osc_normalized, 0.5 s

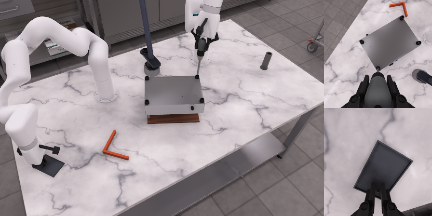R 341 -748 35, 0 0 -100, 90 -43 0, 12. L 330 102 363, 17 -29 -94, -85 -52 1, 36. Camera 1110 -552 1049, -58 33 -75, 49 87 0

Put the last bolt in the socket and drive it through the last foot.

[0.004, -0.003, -0.032, 0.000, 0.000, 0.000, 0.73, 0.000, 0.000, 0.000, 0.000, 0.000, 0.000, 1.00]
